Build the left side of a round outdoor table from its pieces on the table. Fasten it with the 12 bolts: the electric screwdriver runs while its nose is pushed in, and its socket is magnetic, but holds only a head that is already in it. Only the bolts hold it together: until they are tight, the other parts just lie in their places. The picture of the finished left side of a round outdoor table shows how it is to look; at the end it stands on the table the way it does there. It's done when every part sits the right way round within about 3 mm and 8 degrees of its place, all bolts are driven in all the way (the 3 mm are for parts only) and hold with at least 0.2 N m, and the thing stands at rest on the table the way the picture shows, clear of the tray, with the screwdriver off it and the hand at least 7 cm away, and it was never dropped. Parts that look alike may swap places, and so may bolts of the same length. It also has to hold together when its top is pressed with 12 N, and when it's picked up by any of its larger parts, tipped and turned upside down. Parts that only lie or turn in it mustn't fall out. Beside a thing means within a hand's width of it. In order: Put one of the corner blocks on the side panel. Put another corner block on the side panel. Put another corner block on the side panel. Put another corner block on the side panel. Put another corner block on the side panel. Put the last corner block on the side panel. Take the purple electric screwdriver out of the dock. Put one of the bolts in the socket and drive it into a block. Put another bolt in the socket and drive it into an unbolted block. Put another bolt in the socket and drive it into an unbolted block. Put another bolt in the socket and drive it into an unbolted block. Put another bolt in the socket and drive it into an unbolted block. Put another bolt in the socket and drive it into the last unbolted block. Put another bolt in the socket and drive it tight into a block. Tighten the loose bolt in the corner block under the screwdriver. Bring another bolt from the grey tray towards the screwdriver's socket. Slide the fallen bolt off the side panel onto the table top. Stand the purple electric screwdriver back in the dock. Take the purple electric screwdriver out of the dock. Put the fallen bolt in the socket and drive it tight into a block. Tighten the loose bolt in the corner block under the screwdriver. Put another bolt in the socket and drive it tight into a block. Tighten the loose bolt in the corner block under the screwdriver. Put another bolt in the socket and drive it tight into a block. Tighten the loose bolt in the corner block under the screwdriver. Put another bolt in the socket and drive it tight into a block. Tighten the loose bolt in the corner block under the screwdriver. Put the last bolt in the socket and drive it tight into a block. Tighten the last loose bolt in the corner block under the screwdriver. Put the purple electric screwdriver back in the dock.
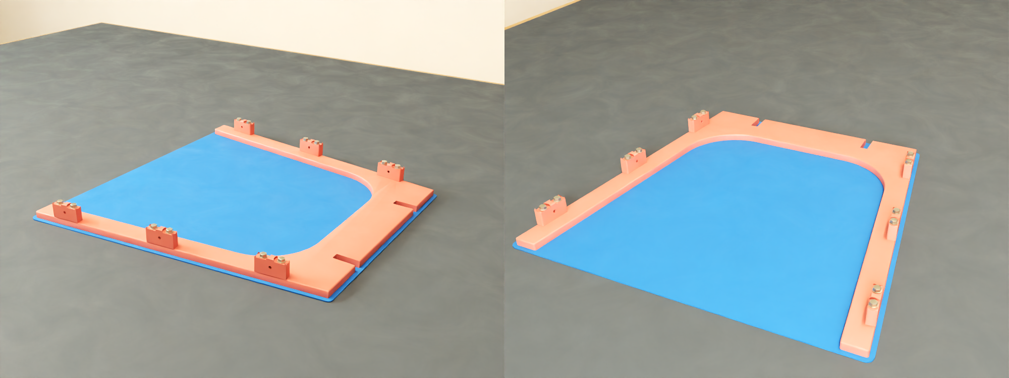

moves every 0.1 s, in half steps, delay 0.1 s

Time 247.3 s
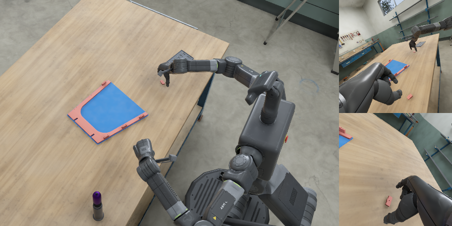C553 R540898600500600499450501586061t515496625i515600625m506543574r490541566l479539559e629864600 L522859462515592536534530411009t515470624i515436625m507456574r490460566l479461560e570838365

hold
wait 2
Rt500506501i500494501
R502502501t500512501i500488501
R503506500t500515501i500484498
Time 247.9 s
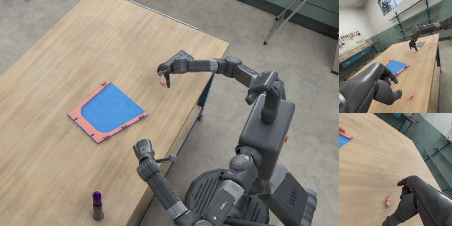C553 R540898600500600499450501586069t515489623i515604624m506543574r490541566l479539559e629864600 L522859462515592536534530411009t515470624i515436625m507456574r490460566l479461560e570838365

R503510500t500513496i500487493
R504510501t500511490i501487485
R503510503t501512483i502489485
R502510501t501509486i502490490
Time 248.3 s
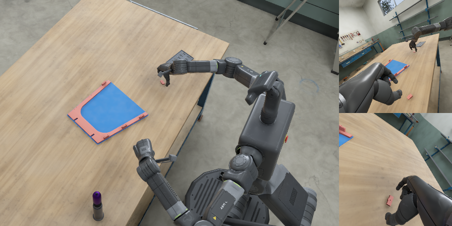C553 R540900600500600499450501586041t515507621i515584618m506543574r490541566l479539559e629865599 L522859462515592536534530411009t515470624i515436625m507456574r490460566l479461560e570838365

R500510500t501510491i501497496
R501510498t500504497i500497499
R503510500t500504499
R503510500t500500499
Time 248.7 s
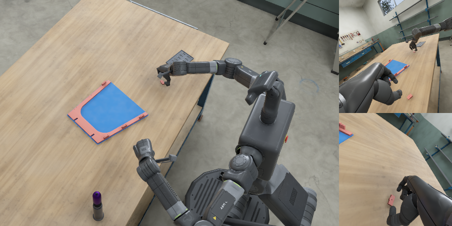C553 R540902600500600499450501586027t517518607i517575608m506543574r490541566l479539559e629866599 L522859462515592536534530411009t515470624i515436625m507456574r490460566l479461560e570838365

R502508501t500503499i500496499m500500498r500500498l500500499
R502508501t500505498i501494498m500500497r500500497l500500497
R502508501t500505499i501494498l501500497
R501510498t500499501i499502501m500500502r500500502l500500501
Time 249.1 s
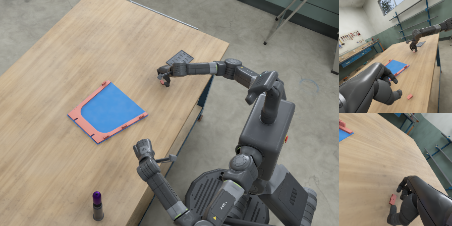C553 R540904600500600499450500586023t516520606i517572607m506543573r490541565l479539559e629867599 L522859462515592536534530411009t515470624i515436625m507456574r490460566l479461560e570838365

R501510498r500500502l500500502
R503510500t500497501i499505502
R503506503r500500501l500500501
R503502503e500494503
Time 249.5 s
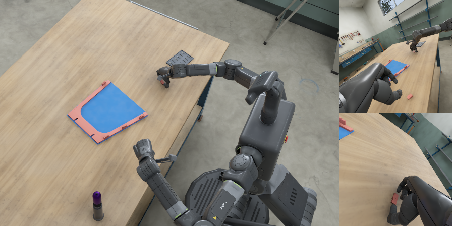C553 R540907600500600499450501586022t516521606i517572607m506543574r490540565l479539559e630868598 L522859462515592536534530411009t515470624i515436625m507456574r490460566l479461560e570838365

R502500501
R503500500
R503502500
R503502500
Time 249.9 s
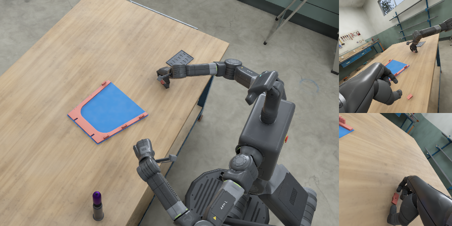C553 R540908600500600499450500587023t516521606i516574608m506543575r490540566l479539559e630867599 L522859462515592536534530411009t515470624i515436625m507456574r490460566l479461560e570838365

R503502503
R504502501
R503502500
R503502500
